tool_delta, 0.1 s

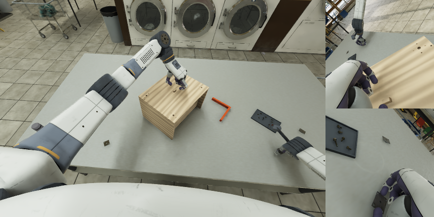R 636 716 229, 1 100 1, 95 -1 32, 14, tips 17 27 106, 17 67 107, 6 44 65, -10 42 59, -21 41 53. L 65 484 478, 1 100 -5, -82 3 57, 26, tips 16 -18 107, 16 -76 108, 6 -43 74, -10 -40 66, -21 -39 60. Base. Camera 712, 0 81 58, 100 0 0

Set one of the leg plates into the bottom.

R500498489501500500486t500503499i501497499m500500499r500500500l500500500 L503494494509506493501t500500500i501500500m500500500r500500500l500500500 B500500500
